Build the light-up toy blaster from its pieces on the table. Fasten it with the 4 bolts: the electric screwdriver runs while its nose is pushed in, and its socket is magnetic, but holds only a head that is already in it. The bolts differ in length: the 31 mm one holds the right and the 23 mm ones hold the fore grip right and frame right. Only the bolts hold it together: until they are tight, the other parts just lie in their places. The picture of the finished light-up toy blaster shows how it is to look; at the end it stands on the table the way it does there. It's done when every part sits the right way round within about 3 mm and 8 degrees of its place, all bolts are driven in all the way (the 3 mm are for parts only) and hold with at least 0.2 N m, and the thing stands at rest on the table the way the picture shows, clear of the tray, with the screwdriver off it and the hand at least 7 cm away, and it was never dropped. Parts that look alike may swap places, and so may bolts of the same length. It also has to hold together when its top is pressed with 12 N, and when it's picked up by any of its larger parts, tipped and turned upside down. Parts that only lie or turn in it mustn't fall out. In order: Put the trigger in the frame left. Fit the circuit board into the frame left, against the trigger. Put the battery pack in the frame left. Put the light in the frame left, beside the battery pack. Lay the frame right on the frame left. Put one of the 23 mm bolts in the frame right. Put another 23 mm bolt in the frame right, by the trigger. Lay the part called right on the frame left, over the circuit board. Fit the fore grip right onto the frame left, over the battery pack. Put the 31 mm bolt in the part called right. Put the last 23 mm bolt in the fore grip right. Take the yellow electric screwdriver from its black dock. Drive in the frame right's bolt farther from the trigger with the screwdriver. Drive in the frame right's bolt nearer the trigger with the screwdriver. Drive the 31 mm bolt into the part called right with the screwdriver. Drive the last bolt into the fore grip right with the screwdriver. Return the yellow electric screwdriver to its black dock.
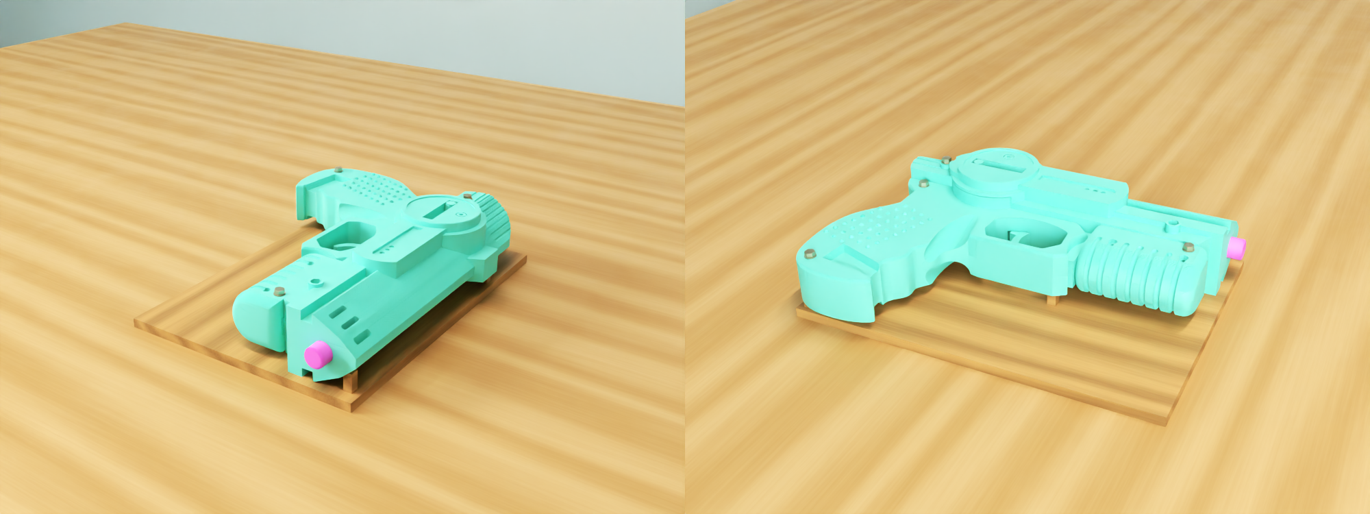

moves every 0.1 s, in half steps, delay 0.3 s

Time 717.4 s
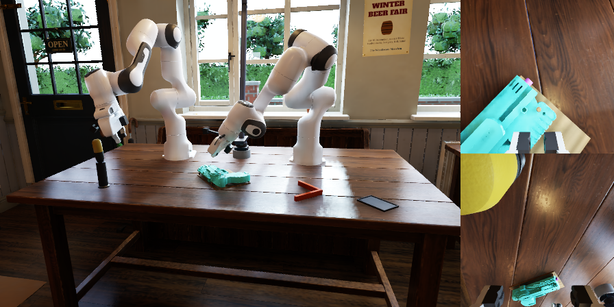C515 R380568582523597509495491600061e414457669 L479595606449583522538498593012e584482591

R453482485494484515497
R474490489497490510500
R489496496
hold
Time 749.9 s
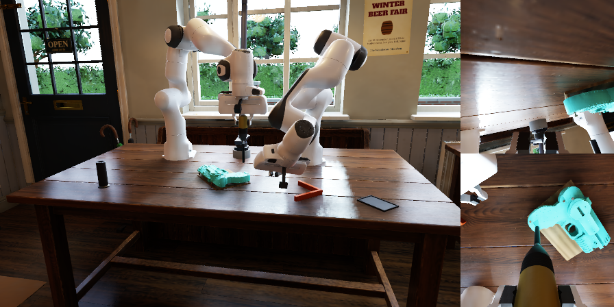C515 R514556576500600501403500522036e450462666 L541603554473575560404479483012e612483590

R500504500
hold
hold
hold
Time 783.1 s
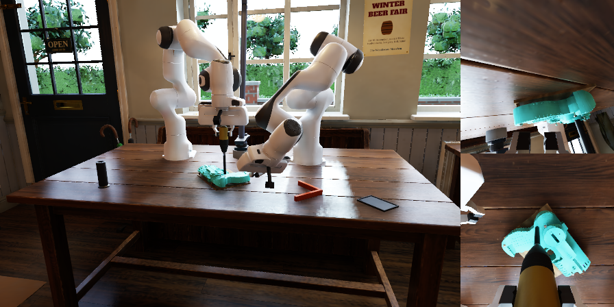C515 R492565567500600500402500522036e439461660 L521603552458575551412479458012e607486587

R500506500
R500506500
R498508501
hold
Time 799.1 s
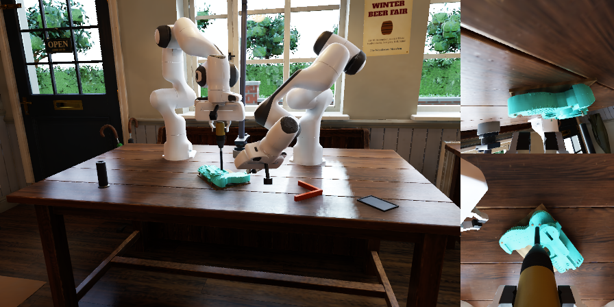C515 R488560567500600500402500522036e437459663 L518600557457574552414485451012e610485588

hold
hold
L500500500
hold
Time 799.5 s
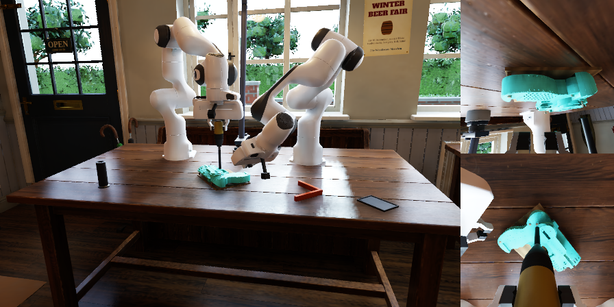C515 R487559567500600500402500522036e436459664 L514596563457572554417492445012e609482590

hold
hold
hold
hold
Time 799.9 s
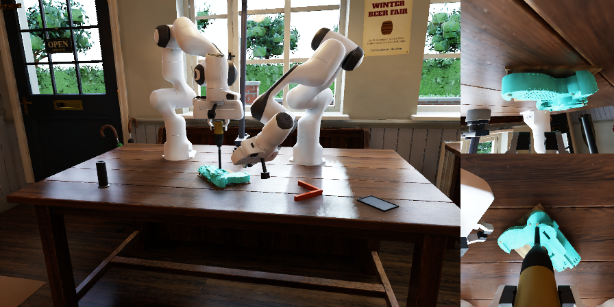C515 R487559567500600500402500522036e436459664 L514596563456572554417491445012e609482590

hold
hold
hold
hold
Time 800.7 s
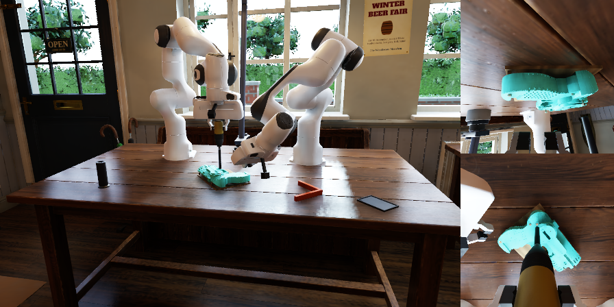C515 R487559567500600500402500522036e436459664 L514596563456572554417491445012e609482590

hold
hold
hold
hold
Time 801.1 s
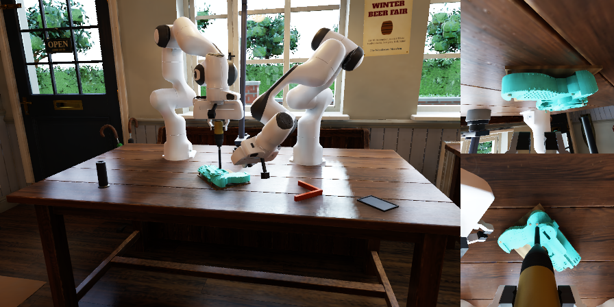C515 R487559567500600500402500522036e436459664 L514596563456572554417491445012e609482590

hold
hold
hold
hold
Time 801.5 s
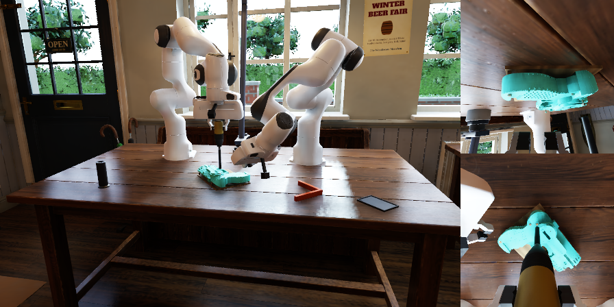C515 R487559567500600500402500522036e436459664 L514596563456572554417491445012e609482590

hold
hold
hold
hold
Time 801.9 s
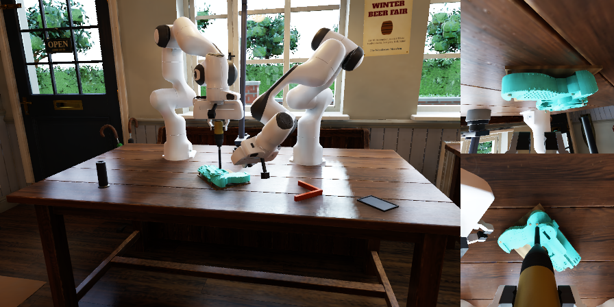C515 R487559567500600500402500522036e436459664 L514596563456572554417491445012e609482590

R499500498
R500504497
R500508497
R500512497
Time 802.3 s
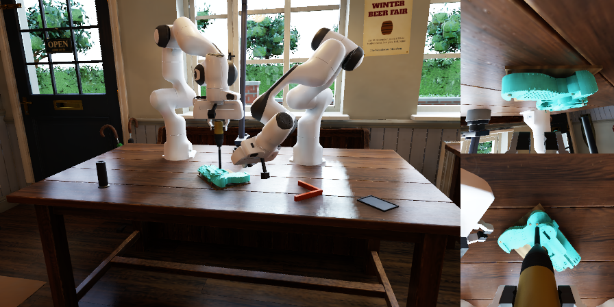C515 R487559567500600500402500522036e436459664 L514596563456572554417491445012e609482590

R498512497
R498510497
R500504497
hold
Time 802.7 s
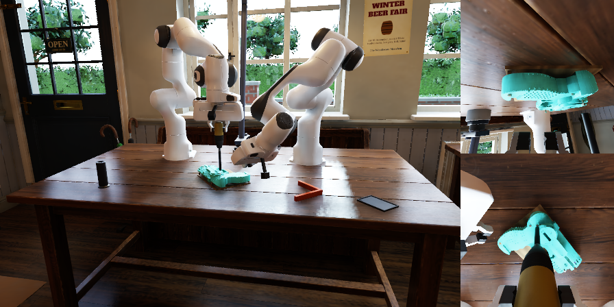C515 R487560567500600500402500522036e436459663 L514596563456572554417491445012e609482590

hold
hold
hold
hold
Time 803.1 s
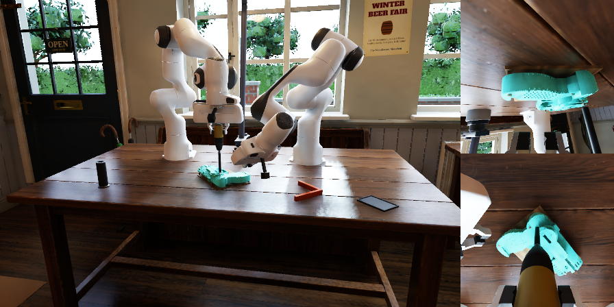C515 R487562566500600500402500522036e437460662 L514596563456572554417491445012e609482590

hold
hold
hold
R500500500
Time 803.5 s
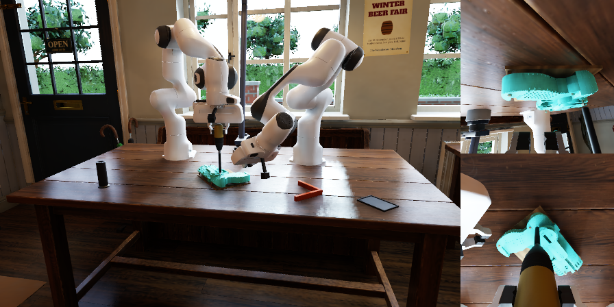C515 R487562566500600500402500522036e437460662 L514596563456572554417491445012e609482590

hold
R500502500
R500504500
R498506501
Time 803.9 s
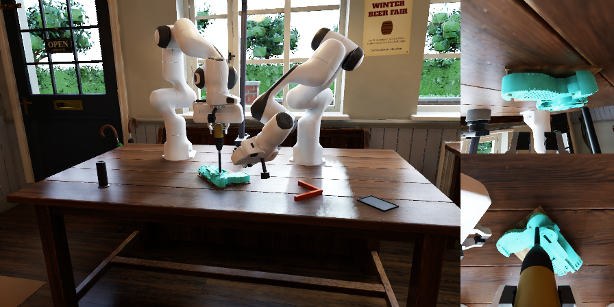C515 R487562566500600500402500522036e437460662 L514596563456572554417491445012e609482590

R498506501
R500506500
R500504500
hold
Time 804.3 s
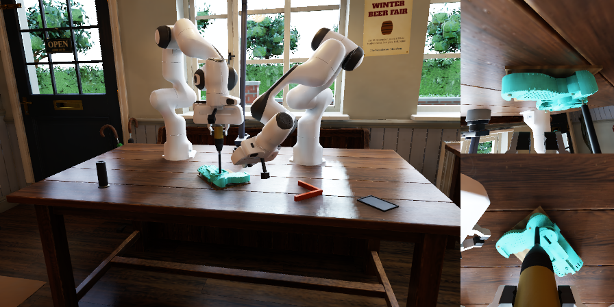C515 R487564566500600500402500522036e437460661 L514596563456572554417491445012e609482590

hold
hold
hold
hold
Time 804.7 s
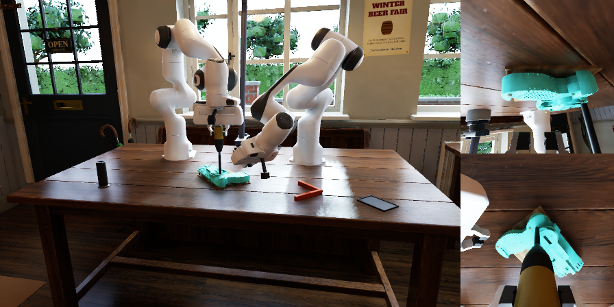C515 R487564566500600500402500522036e437460661 L514596563456572554417491445012e609482590

hold
hold
hold
hold
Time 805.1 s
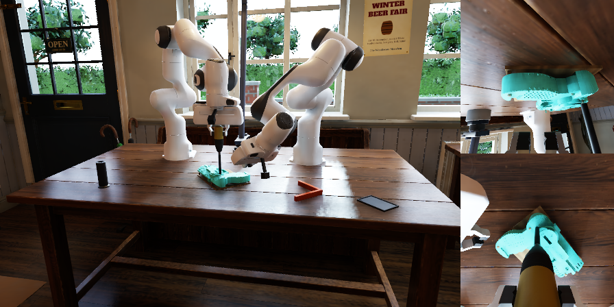C515 R487564566500600500402500522036e437460661 L514596563456572554417491445012e609482590

hold
hold
hold
hold
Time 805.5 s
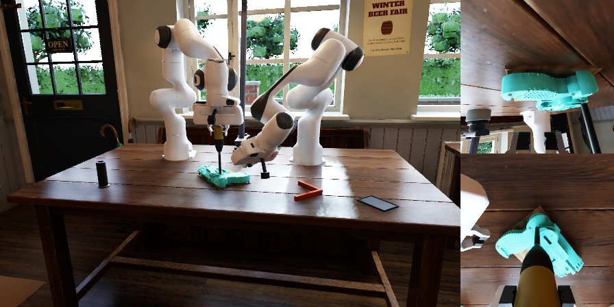C515 R487564566500600500402500522036e437460661 L514596563456572554417491445012e609482590

hold
hold
hold
hold
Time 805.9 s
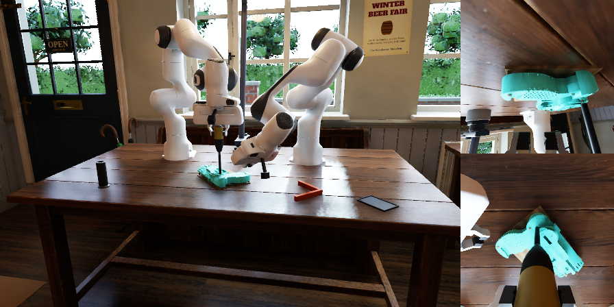C515 R487564566500600500402500522036e437460661 L514596563456572554417491445012e609482590

hold
hold
hold
hold
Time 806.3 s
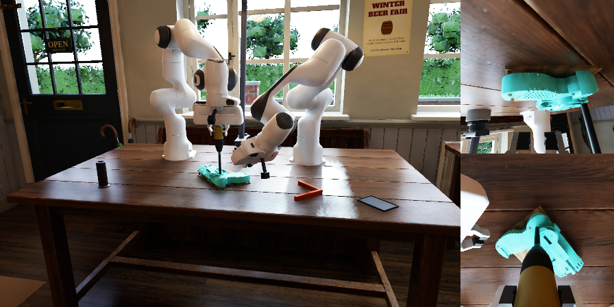C515 R487564566500600500402500522036e437460661 L514596563456572554417491445012e609482590

hold
hold
hold
hold
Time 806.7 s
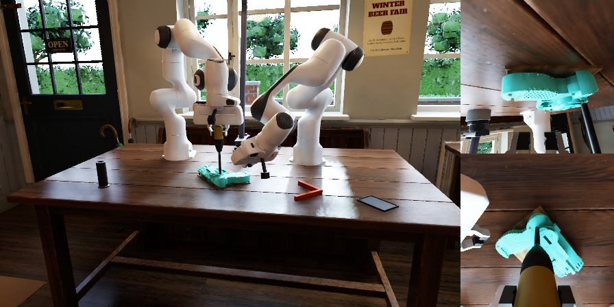C515 R487564566500600500402500522036e437460661 L514596563456572554417491445012e609482590

hold
hold
hold
hold
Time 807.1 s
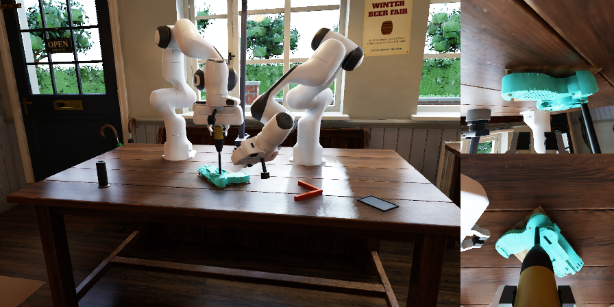C515 R487564566500600500402500522036e437460661 L514596563456572554417491445012e609482590

hold
hold
hold
hold
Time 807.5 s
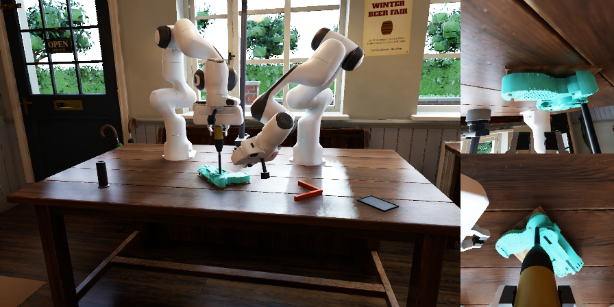C515 R487564566500600500402500522036e437460661 L514596563456572554417491445012e609482590

hold
hold
R498508501
R498510501
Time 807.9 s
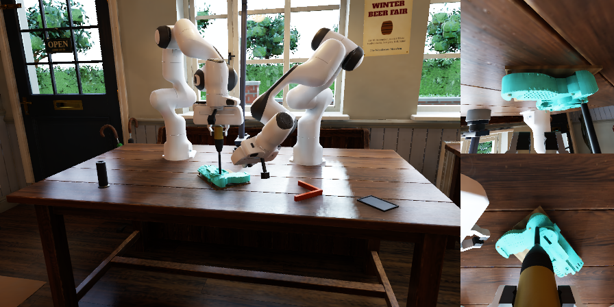C515 R487564566500600500402500522036e437460661 L514596563456572554417491445012e609482590

hold
R500508500
R500510500
R498512501
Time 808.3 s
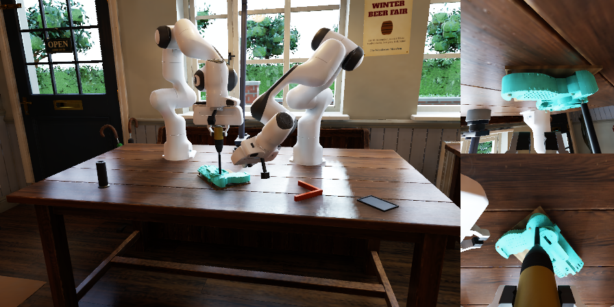C515 R487564566500600500402500522036e437460661 L514596563456572554417491445012e609482590

hold
R498510501
R498510501
R498512501
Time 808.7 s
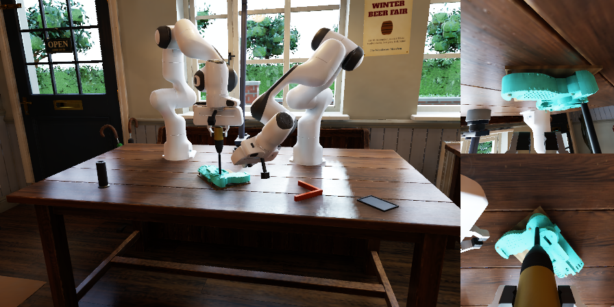C515 R487565566500600501402500522036e438460661 L514596563456572554417491445012e609482590

hold
hold
hold
R500512500
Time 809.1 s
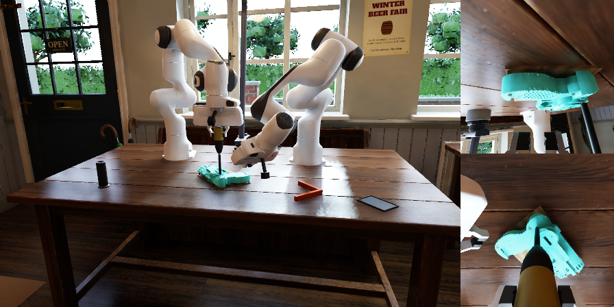C515 R487565566500600501402500522036e438460661 L514596563456572554417491445012e609482590

hold
R498512501
hold
hold
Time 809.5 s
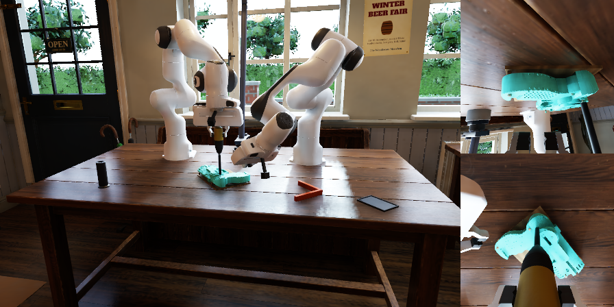C515 R487565566500600501402500522036e438461661 L514596563456572554417491445012e609482590

hold
R498512501
hold
hold
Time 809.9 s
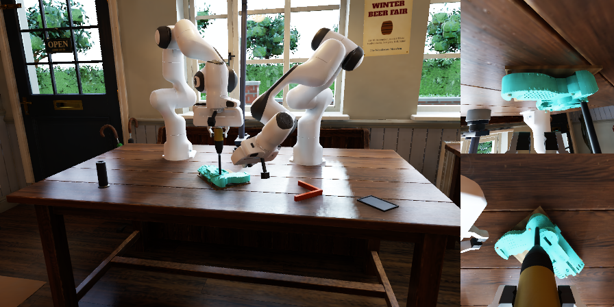C515 R487565566500600501402500522036e438461660 L514596563456572554417491445012e609482590

R498512501
hold
hold
R498512501
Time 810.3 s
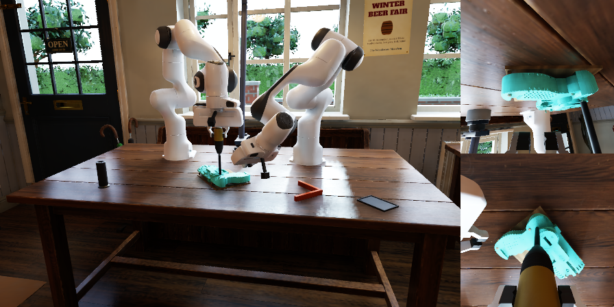C515 R487566566500600501402500522036e438461660 L514596563456572554417491445012e609482590

hold
hold
hold
R500512503
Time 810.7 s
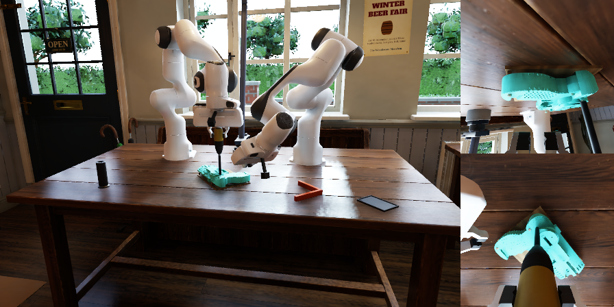C515 R487566566500600501402500522036e438461660 L514596563456572554417491445012e609482590

hold
hold
hold
hold
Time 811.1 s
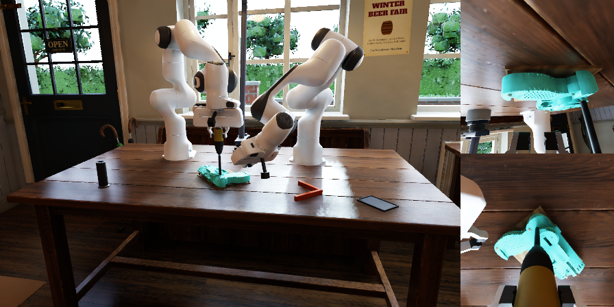C515 R487566566500600501402500522036e438461660 L514596563456572554417491445012e609482590

R498512501
hold
hold
hold
